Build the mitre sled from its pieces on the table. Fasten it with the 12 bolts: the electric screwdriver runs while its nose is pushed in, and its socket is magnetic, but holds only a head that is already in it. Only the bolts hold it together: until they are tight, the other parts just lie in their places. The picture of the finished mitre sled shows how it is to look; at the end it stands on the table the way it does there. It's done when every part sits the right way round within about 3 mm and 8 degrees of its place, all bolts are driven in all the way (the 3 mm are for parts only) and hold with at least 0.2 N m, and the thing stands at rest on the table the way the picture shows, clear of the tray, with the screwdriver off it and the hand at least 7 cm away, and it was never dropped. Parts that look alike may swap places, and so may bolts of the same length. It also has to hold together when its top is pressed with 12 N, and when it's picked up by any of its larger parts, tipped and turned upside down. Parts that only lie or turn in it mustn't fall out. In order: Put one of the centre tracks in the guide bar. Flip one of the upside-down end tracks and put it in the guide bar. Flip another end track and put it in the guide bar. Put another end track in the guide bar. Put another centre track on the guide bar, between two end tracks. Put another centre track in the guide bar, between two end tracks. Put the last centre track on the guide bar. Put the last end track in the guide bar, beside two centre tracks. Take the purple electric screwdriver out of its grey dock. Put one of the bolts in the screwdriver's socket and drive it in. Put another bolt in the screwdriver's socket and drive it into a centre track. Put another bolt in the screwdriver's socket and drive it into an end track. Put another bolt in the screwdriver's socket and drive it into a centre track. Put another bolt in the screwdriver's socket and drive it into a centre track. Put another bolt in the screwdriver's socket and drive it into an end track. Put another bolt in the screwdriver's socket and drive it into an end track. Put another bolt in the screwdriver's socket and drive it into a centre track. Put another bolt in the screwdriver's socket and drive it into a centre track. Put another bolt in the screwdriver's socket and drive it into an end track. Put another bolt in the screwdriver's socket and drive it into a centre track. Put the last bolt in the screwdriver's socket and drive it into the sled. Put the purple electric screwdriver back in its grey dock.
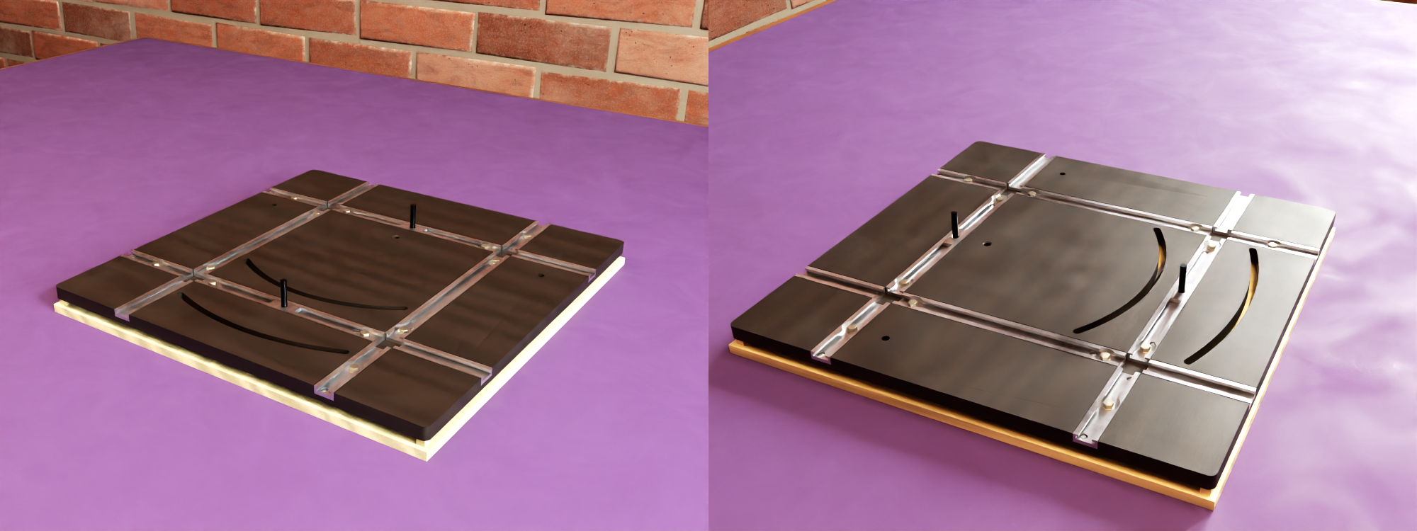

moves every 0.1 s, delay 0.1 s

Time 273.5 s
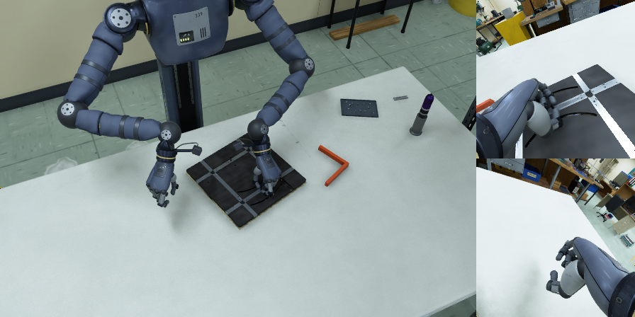C550 R444811467510599495462499408013t517527606i517567608m506544575r490540566l479539559e370759512 L518837495477595479437502577005t517468606i518437608m507457570r490460564l478460557e557777591

L500502500501500501500i500499500r500500501
hold
hold
L500502500t500499500
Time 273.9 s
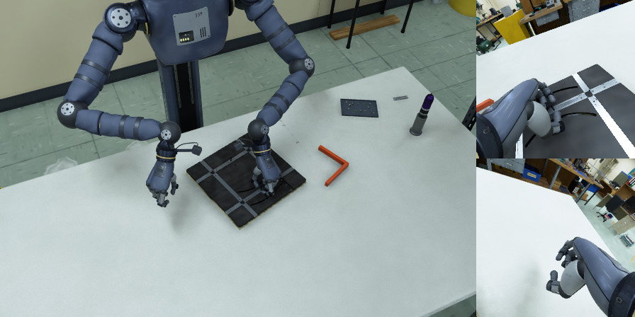C550 R444811467510599495462499408013t517527606i517567608m506544575r490540566l479539559e370759512 L518837495476595480437500577010t518472606i518436607m507457574r490460566l478461559e557777591

hold
hold
hold
L500501500t500499500
L500499500t499499501
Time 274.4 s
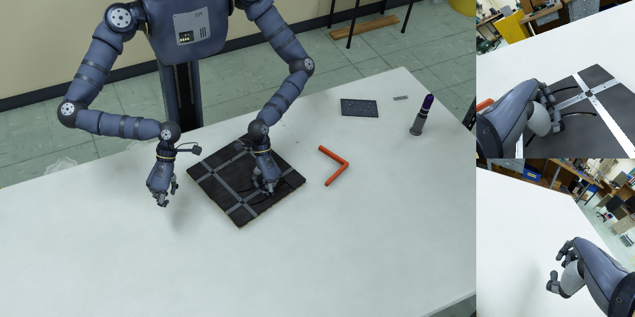C550 R444811467510599495462499408013t517527606i517567608m506544575r490540566l479539559e370759512 L518837495476595480437500577009t518471606i518436607m507457574r490460566l478461559e557777591

L500494500
L499486500
L498482501503501499500t499508500i499492500
L494481503506501498500t498514502i497484503
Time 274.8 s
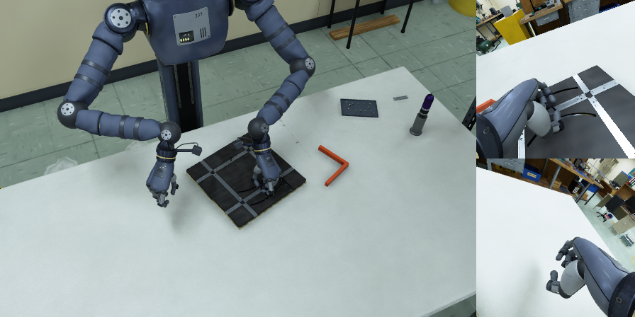C550 R444811467510599495462499408013t517527606i517567608m506544575r490540566l479539559e370759512 L518833495476595481437500577009t517470607i518436608m507457574r490460566l478461559e558776590

L490484505510501497500t497517509i497478514
L486490507514501496500t499519516i499482517
L485494509516501495500t500516515
L485495509516502495500i500495504e488491475
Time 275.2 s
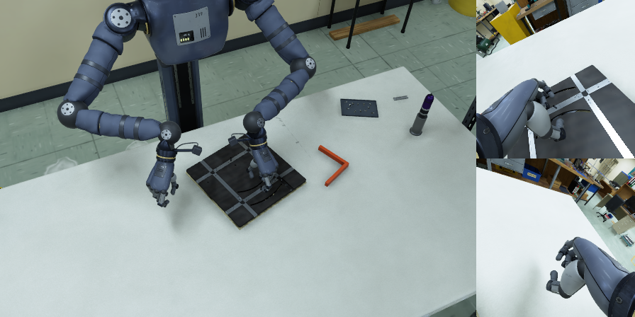C550 R444811467510599495462499408013t517527606i517567608m506544575r490540566l479539559e370759512 L513828498481598497437490577042t515491620i515411623m507457574r490460566l478461559e555773583

L488496507514502496500t501503502
L492497504510501497500t500501500i500498500
L495499503505500498500
L498502502502500499500
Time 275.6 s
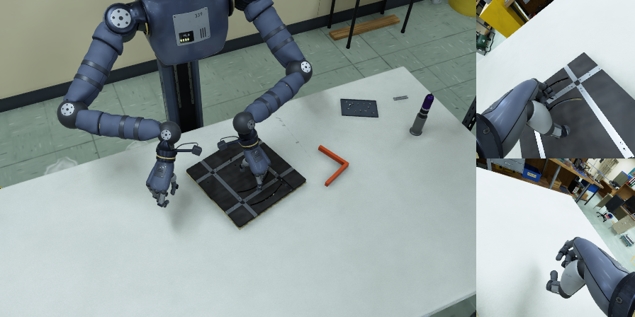C550 R444811467510599495462499408013t517527606i517567608m506544575r490540566l479539559e370759512 L509826502486598515438480576050t516498624i515408625m507457574r490460566l478461559e551771576

L500505500
L500508500
L500508500
L500507500
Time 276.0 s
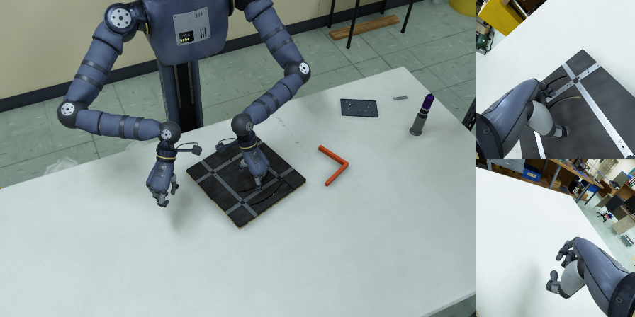C550 R444811467510599495462499408013t517527606i517567608m506544575r490540566l479539559e370759512 L509829502487598516438479576051t515498624i515408625m507457574r490460566l478461559e551772576

L500505500
L500504500
hold
hold
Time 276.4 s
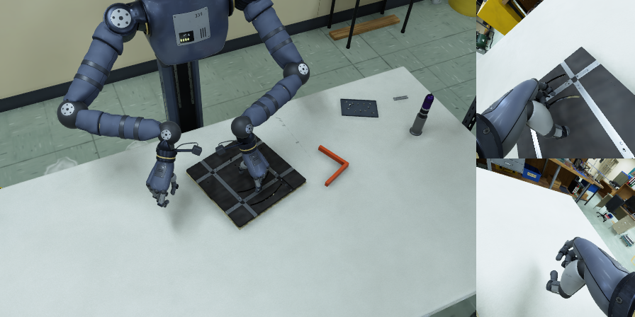C550 R444811467510599495462499408013t517527606i517567608m506544575r490540566l479539559e370759512 L509831502487598516438479576051t515498624i515408625m507457574r490460566l478461559e550772577

hold
hold
hold
L500501500
hold
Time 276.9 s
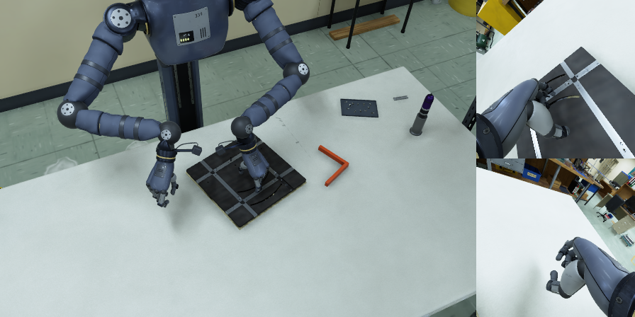C550 R444811467510599495462499408013t517527606i517567608m506544575r490540566l479539559e370759512 L509831502487598516438480576051t515498624i515408625m507457574r490460566l478461559e550772577

hold
hold
hold
hold
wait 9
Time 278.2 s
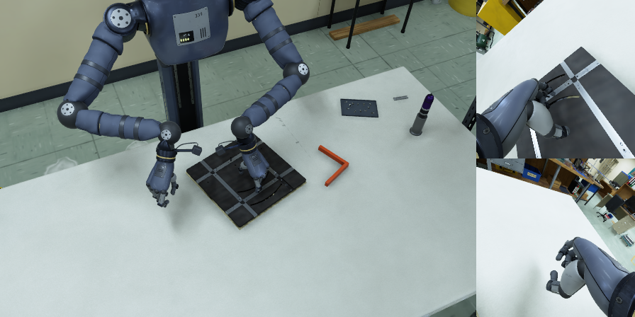C550 R444811467510599495462499408013t517527606i517567608m506544575r490540566l479539559e370759512 L509831502487598516438480576051t515498624i515408625m507457574r490460566l478461559e550772577

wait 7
Li499500501
hold
hold
hold
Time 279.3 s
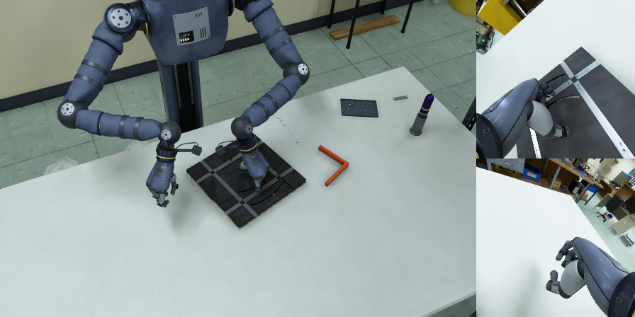C550 R444811467510599495462499408013t517527606i517567608m506544575r490540566l479539559e370759512 L509831502487598516438480576051t515498624i514408626m507457574r490460566l478461559e550772577

hold
Li501500499
L501500500
L501497501
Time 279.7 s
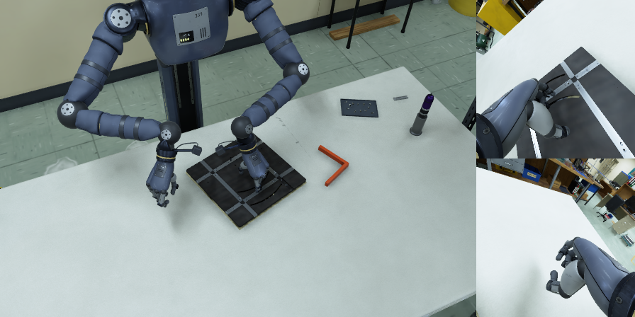C550 R444811467510599495462499408013t517527606i517567608m506544575r490540566l479539559e370759512 L509831502487598516438480576051t515498624i515408626m507457574r490460566l478461559e550772577

L502489501t500496497i500504496
L505478501499501500500t500490491i500513484
L510469504498502499500t500487483i500513483
L516462507497503498500t500490485i501510487e521483505
